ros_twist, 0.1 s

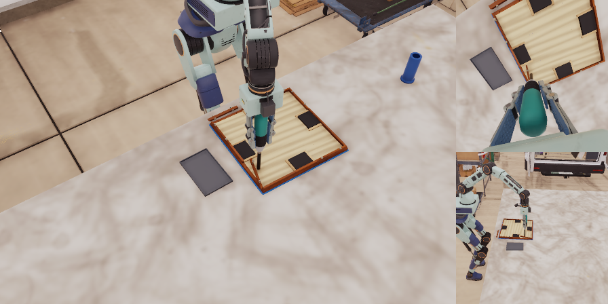R 580 -279 152, 4 0 -100, 22 98 1, 35. Base. Camera 1214 -796 1099, -53 34 -78, 56 83 -1

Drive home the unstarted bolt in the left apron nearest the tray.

twist: {linear: {x: -0.007, y: -0.013, z: 0.002}, angular: {x: 0.00, y: 0.00, z: 0.00}}
gripper: {position: 0.000}
cmd_vel: {linear: {x: 0.000, y: 0.000}, angular: {z: 0.00}}
